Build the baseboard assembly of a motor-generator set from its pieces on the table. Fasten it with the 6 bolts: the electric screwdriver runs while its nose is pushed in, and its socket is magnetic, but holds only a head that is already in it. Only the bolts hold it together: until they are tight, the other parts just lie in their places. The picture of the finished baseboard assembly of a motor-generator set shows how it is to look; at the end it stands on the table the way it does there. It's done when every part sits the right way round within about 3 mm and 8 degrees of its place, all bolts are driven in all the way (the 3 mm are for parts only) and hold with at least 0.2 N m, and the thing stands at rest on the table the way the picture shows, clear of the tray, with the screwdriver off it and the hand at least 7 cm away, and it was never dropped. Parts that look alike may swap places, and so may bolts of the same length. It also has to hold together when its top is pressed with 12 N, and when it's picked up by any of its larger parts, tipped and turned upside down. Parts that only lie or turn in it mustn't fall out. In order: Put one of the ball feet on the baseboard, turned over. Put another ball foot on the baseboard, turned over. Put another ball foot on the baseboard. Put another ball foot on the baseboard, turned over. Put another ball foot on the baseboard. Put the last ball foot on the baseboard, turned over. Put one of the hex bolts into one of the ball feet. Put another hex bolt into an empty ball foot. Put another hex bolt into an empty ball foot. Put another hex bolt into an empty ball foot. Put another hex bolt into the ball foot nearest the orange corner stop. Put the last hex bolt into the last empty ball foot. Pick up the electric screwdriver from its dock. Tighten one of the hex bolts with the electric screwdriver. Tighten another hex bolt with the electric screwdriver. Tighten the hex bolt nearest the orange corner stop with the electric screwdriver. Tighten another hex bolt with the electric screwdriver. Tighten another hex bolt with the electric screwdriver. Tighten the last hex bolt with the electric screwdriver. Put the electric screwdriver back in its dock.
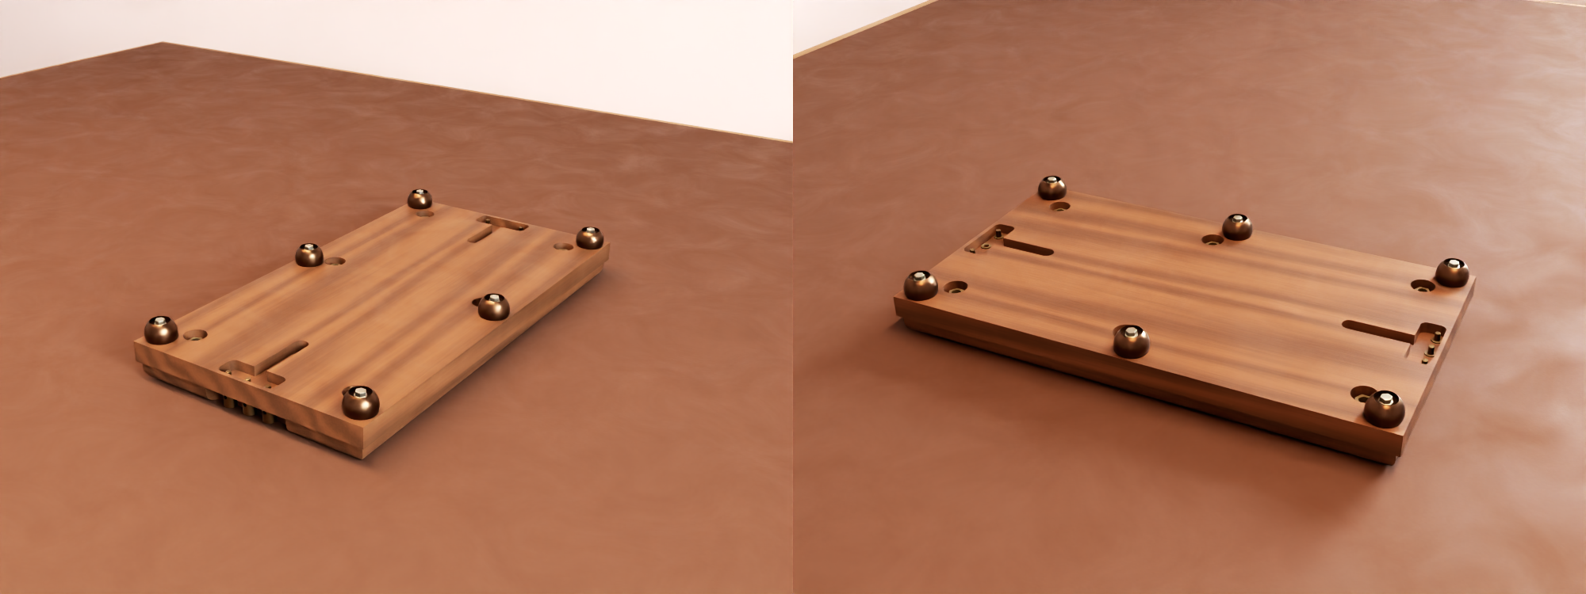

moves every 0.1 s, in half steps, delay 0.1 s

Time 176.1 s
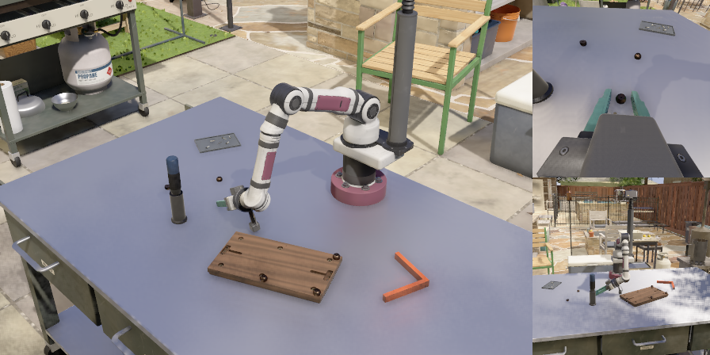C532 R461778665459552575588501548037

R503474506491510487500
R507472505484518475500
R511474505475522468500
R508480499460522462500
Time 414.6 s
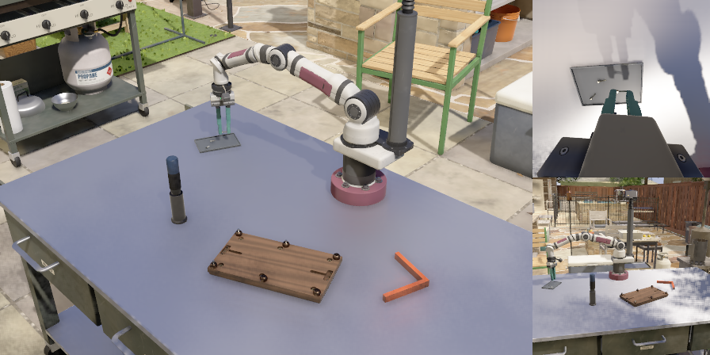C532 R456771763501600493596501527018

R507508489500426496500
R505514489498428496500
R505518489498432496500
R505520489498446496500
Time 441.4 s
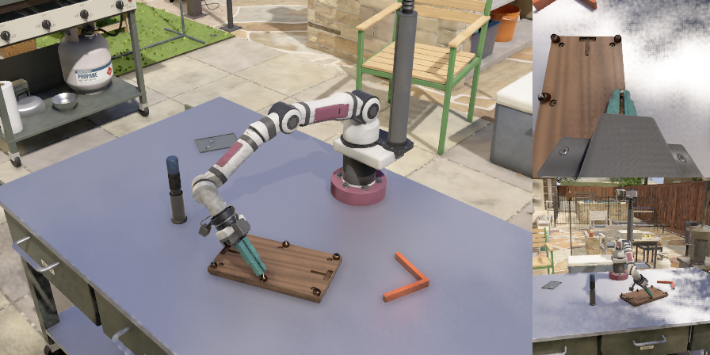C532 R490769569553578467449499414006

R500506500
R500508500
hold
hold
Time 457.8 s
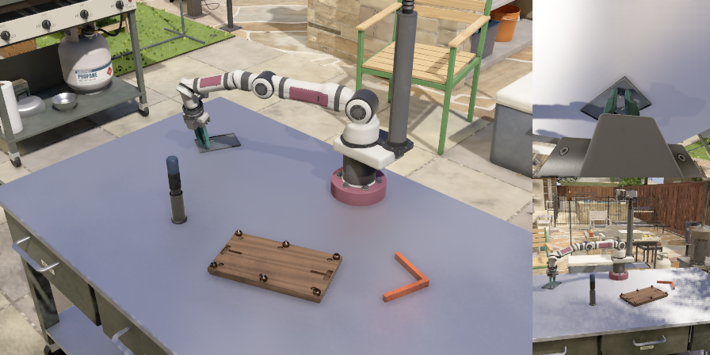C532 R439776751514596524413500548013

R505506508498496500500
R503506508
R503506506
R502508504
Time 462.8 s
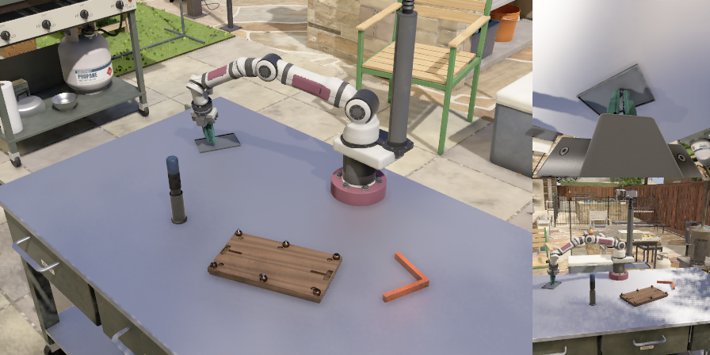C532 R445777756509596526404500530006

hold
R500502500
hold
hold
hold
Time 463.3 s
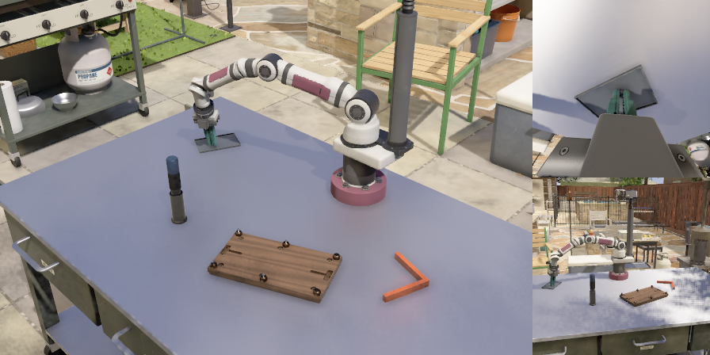C532 R445778757509596526404501528006

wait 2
R500504500
R502506500
R502506500
R500504500
R500504500
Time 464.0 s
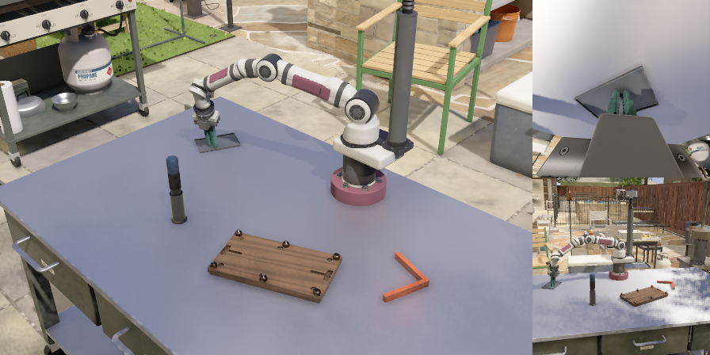C532 R445779757508596526404501529006

R500506500
R500508500
R500500500
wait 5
R498500500500500500514
R498500500500500500507
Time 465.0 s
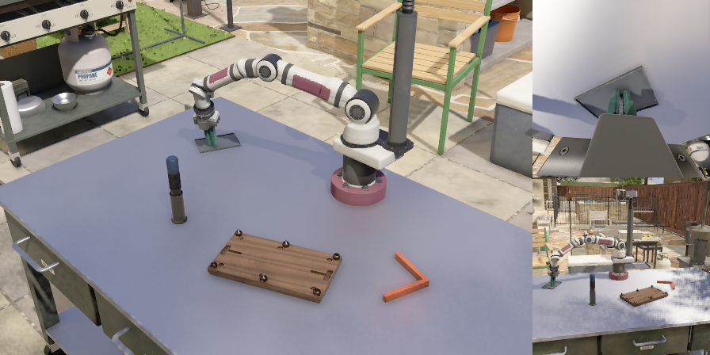C532 R445779757509596526404501529006

hold
hold
hold
hold
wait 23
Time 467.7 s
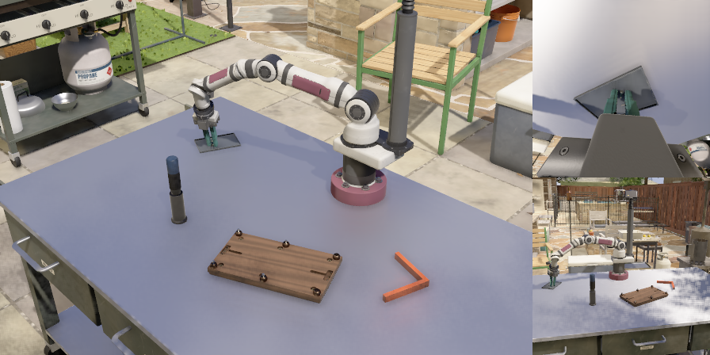C532 R445779757509596526404501529013

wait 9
R500496500
R500488500502500500500
R500474498508500497505
R501460494518500494500
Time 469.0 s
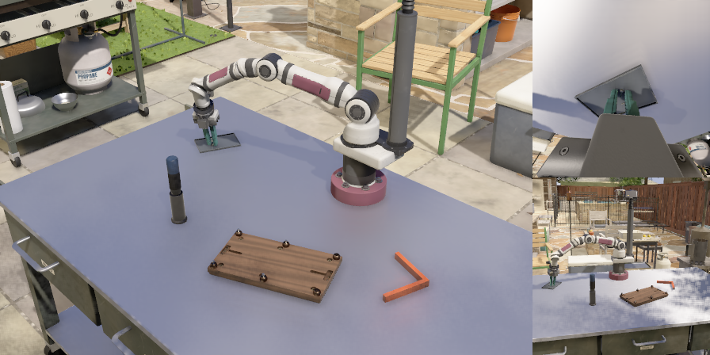C532 R445776756509595529404501528013

R503462492531502489500
R501472492543502484500
R499490492547500485500
R495510492545500490500
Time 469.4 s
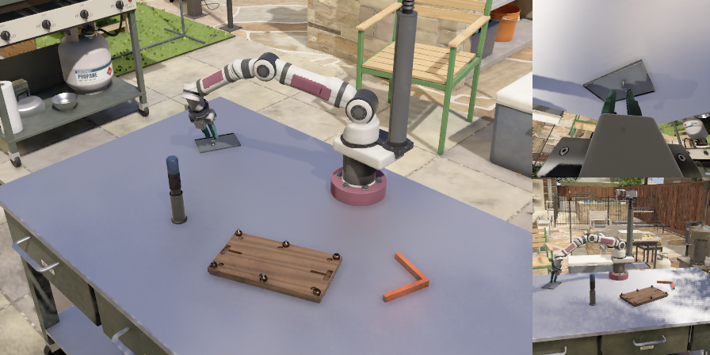C532 R445770755518582554404501529018

R493522495537498492500
R496524496523498494500
R498518498512498497500
hold
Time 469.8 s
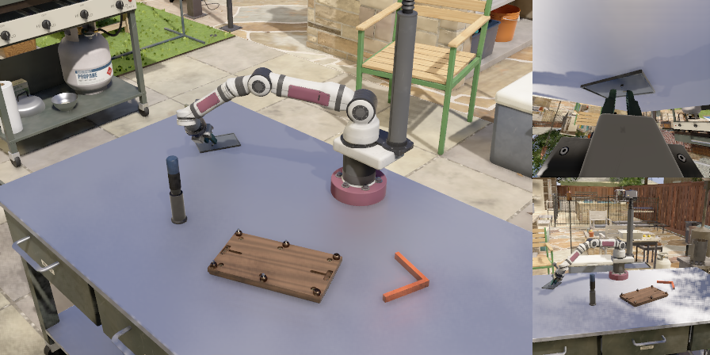C532 R444775754520570569404500529018

hold
hold
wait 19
R502502502500500500495
R503504506500502500500
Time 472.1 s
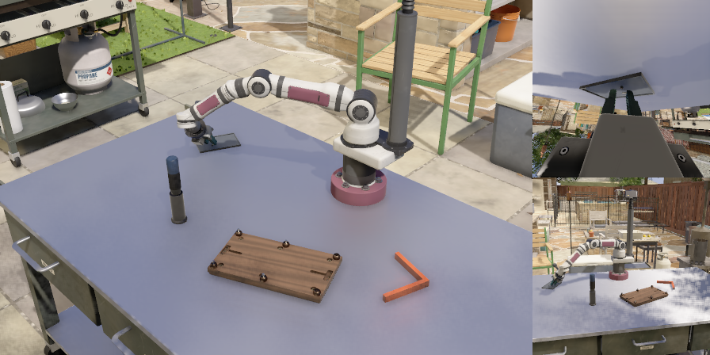C532 R444775754520570569404500528018

R501504508
R501504508
R501504508500502500500
R503506506
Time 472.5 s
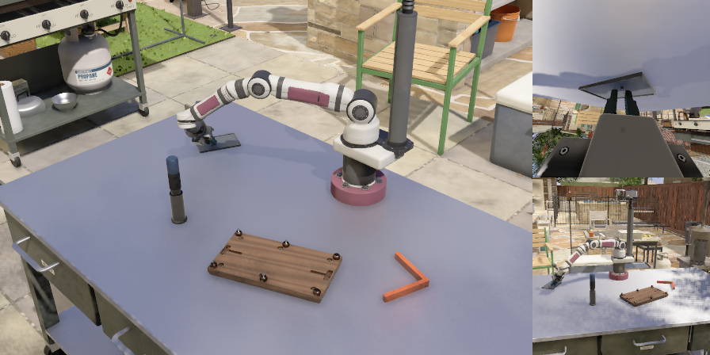C532 R445776755521570569404500529013

R502508504
R500508504
R500508502
R500506500
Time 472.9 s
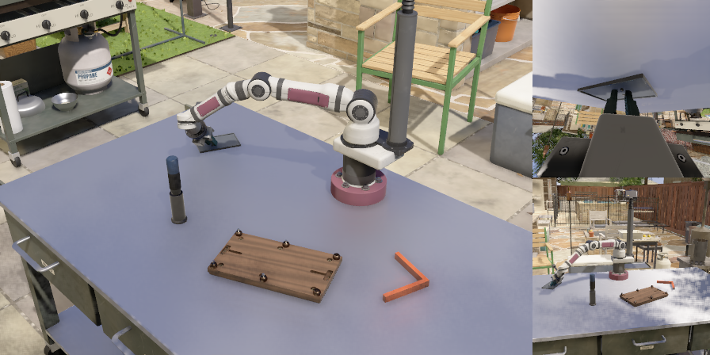C532 R445778756522570568405500530013

R500506498
R500506500
R502508500
R502510500
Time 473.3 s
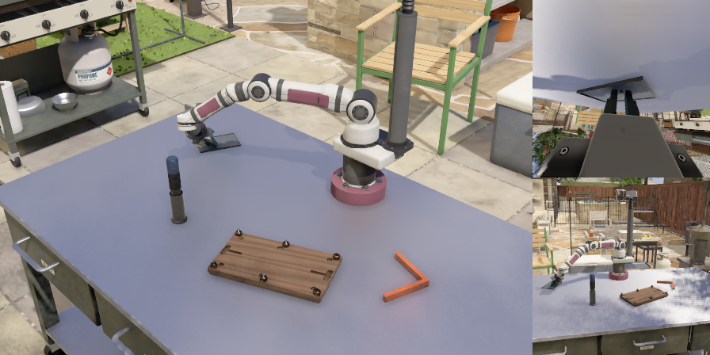C532 R445778756521569569405500530013

R500500500
hold
hold
hold
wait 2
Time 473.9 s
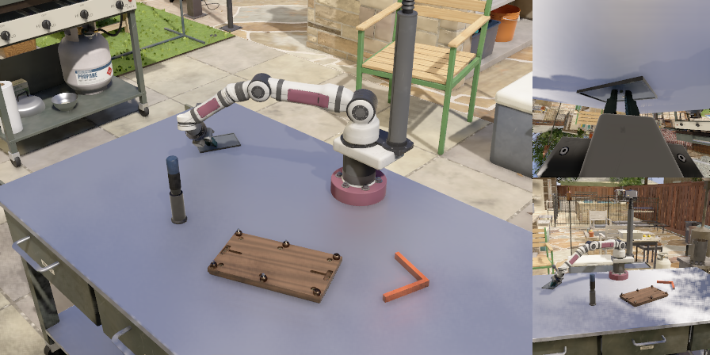C532 R445778756522570569405500530013

R502500500500500500487
hold
hold
hold
hold
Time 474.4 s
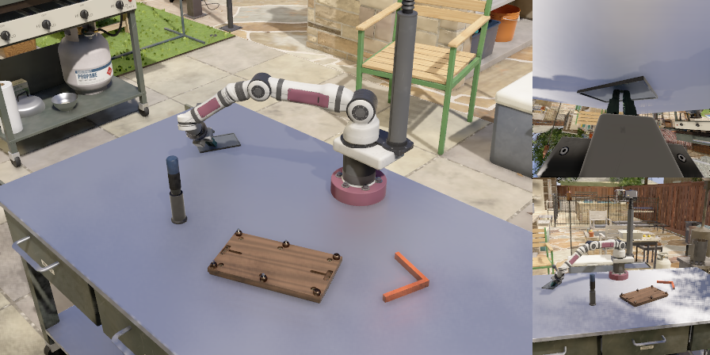C532 R445778756522570569405500530006

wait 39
R500494500
R500488498
R497478486498498498500
R493472471494494497500
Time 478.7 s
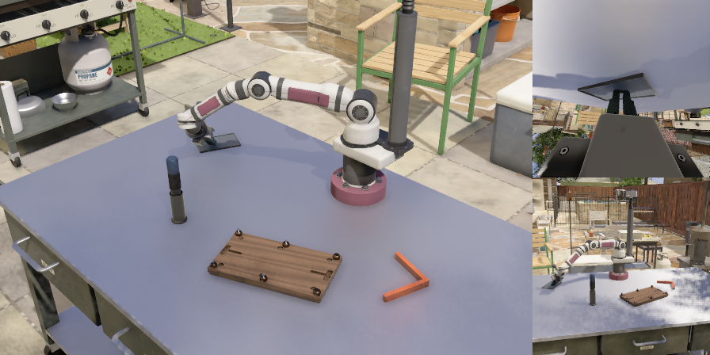C532 R445775755521570568404500529006

R493468448489490495500
R493466428487488493500
R495472412483484492500
R501480403479482490500
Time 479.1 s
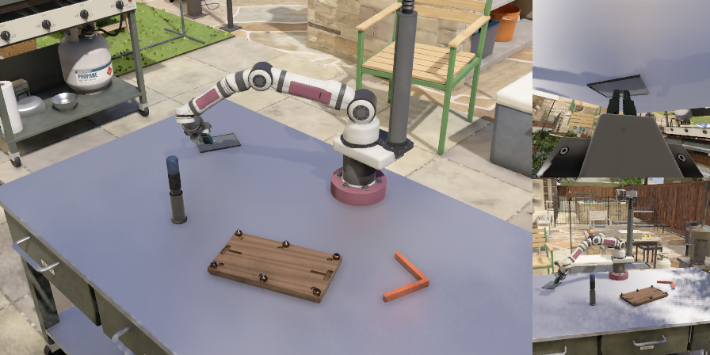C532 R443769740517575564402507519006

R502484395479480490500
R503484391479480490500
R507484391477480490500
R513486388477480488500
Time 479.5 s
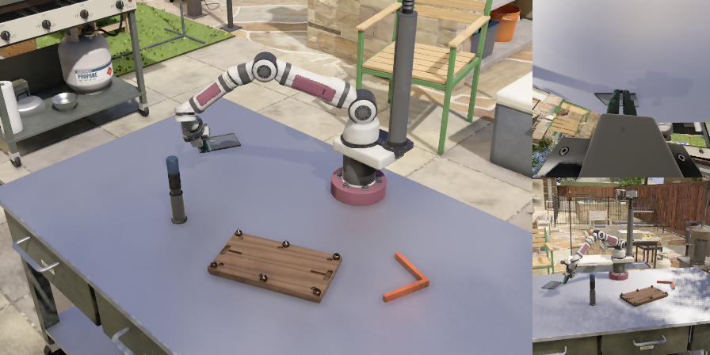C532 R444765717513583554401515502006

R519486390477480488500
R522486391477480490500
R522484391477478490500
R522484391477478490500
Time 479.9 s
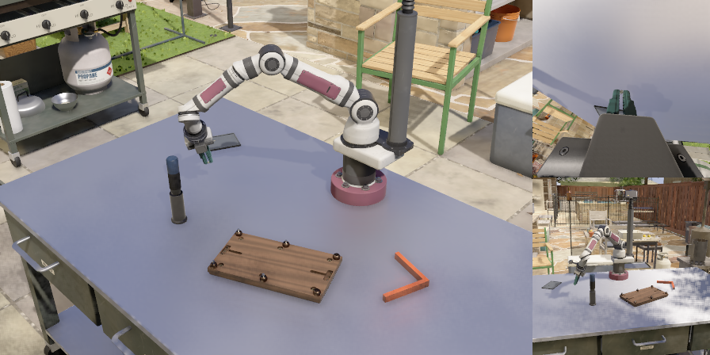C532 R448762694511590543404520483006

R529486391477478490500
R537488390477478488500
R542488391477478488500
R544488395477478488500
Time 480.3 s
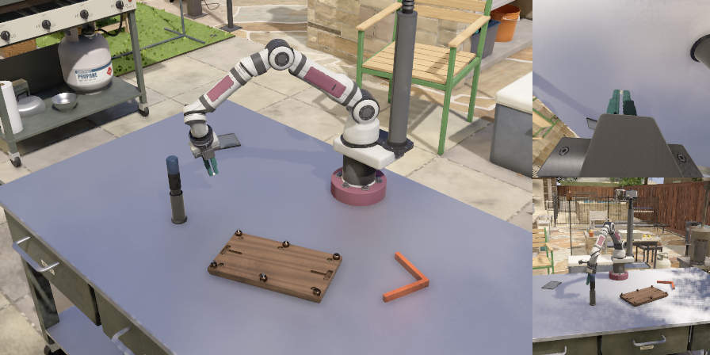C532 R455759670512595530410523463006

R547490401477478488500
R549492407477480488500
R553494406477480488500
R557494404477478488500
